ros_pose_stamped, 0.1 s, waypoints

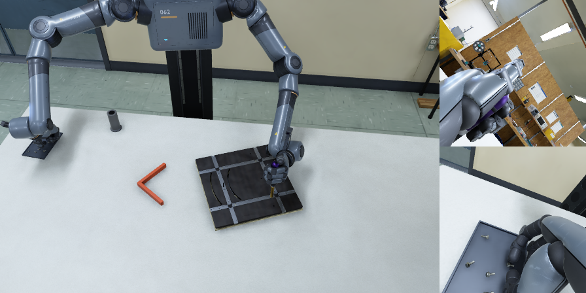R 332 -581 17, -7 -22 -97, -89 45 -4, 2, tips 17 33 108, 25 60 109, 6 44 75, -13 41 66. L 666 217 183, 25 -94 22, -93 -30 -20, 0, tips 70 -93 79, 25 -47 84, 6 -36 73, -13 -38 73. Base. Camera 1411 43 1087, -69 5 -73, 7 100 0
right_pose: {position: {x: 0.3319, y: -0.5806, z: 0.0169}, orientation: {x: 0.518, y: -0.848, z: 0.076, w: 0.085}}
right_gripper: {position: 0.0020}
right_thumb: {thumb_x: 0.0174, thumb_y: 0.0331, thumb_z: 0.1078}
right_index: {index_x: 0.0251, index_y: 0.0597, index_z: 0.1094}
right_middle: {middle_x: 0.0056, middle_y: 0.0436, middle_z: 0.0750}
right_ring: {ring_x: -0.0131, ring_y: 0.0406, ring_z: 0.0665}
left_pose: {position: {x: 0.6659, y: 0.2175, z: 0.1830}, orientation: {x: 0.453, y: -0.428, z: 0.667, w: 0.409}}
left_gripper: {position: 0.0000}
left_thumb: {thumb_x: 0.0703, thumb_y: -0.0933, thumb_z: 0.0791}
left_index: {index_x: 0.0247, index_y: -0.0474, index_z: 0.0842}
left_middle: {middle_x: 0.0056, middle_y: -0.0364, middle_z: 0.0734}
left_ring: {ring_x: -0.0127, ring_y: -0.0376, ring_z: 0.0728}
base: {forward: 0.0000, left: 0.0000, turn_left: 0.000}

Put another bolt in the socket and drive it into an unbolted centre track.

right_pose: {position: {x: 0.3314, y: -0.5800, z: 0.0169}, orientation: {x: 0.518, y: -0.848, z: 0.076, w: 0.086}}
right_gripper: {position: 0.0022}
right_thumb: {thumb_x: 0.0173, thumb_y: 0.0326, thumb_z: 0.1077}
right_index: {index_x: 0.0253, index_y: 0.0597, index_z: 0.1094}
right_middle: {middle_x: 0.0056, middle_y: 0.0436, middle_z: 0.0751}
right_ring: {ring_x: -0.0133, ring_y: 0.0406, ring_z: 0.0660}
left_pose: {position: {x: 0.6658, y: 0.2192, z: 0.1757}, orientation: {x: 0.456, y: -0.420, z: 0.668, w: 0.412}}
left_thumb: {thumb_x: 0.0672, thumb_y: -0.0953, thumb_z: 0.0793}
left_index: {index_x: 0.0247, index_y: -0.0465, index_z: 0.0820}
left_middle: {middle_x: 0.0056, middle_y: -0.0373, middle_z: 0.0679}
left_ring: {ring_x: -0.0128, ring_y: -0.0378, ring_z: 0.0684}
base: {forward: 0.0000, left: 0.0000, turn_left: 0.001}
